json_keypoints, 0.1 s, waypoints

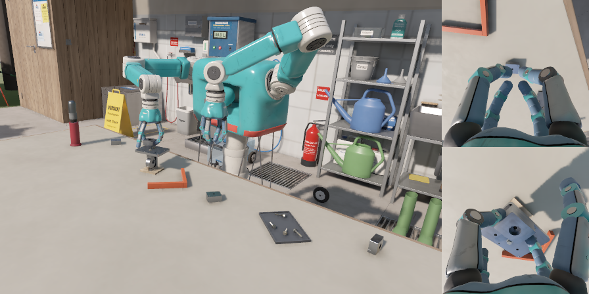R 451 -25 108, 2 1 -100, -42 91 0, 39, tips 0 -26 123, 75 0 122, 0 27 123, -76 0 122. L 394 269 179, 0 -1 -100, -94 -34 0, 16, tips 0 15 123, 15 0 123, 0 -15 123, -15 0 123. Base. Camera 1041 986 470, -66 -69 -31, -73 68 6
{"right": {"points": [449.2, -26.3, 228.1, 463.7, -52.1, 108.1, 438.6, 1.4, 108.1], "thumb": [0.0, -25.6, 123.0], "index": [75.4, 0.0, 121.9], "middle": [0.0, 26.9, 122.8], "ring": [-75.5, 0.0, 122.1]}, "left": {"points": [394.1, 270.2, 298.7, 377.0, 263.1, 178.8, 411.2, 275.6, 178.7], "thumb": [0.0, 15.0, 123.3], "index": [14.9, 0.0, 122.9], "middle": [0.0, -14.8, 123.0], "ring": [-14.9, 0.0, 123.0]}, "base": [0.0, 0.0, 0.000]}

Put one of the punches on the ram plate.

{"right": {"points": [450.6, -26.8, 226.1, 462.4, -45.6, 106.2, 443.5, -5.7, 106.2], "thumb": [0.0, -11.1, 117.1], "index": [75.3, 0.0, 121.5], "middle": [0.0, 6.0, 113.9], "ring": [-76.4, 0.0, 121.6]}, "left": {"points": [394.1, 270.2, 298.3, 377.3, 263.2, 178.3, 411.0, 275.5, 178.3], "thumb": [0.0, 14.3, 122.5], "index": [15.2, 0.0, 123.0], "middle": [0.0, -15.2, 123.2], "ring": [-15.1, 0.0, 123.1]}, "base": [0.0, 0.0, -0.001]}
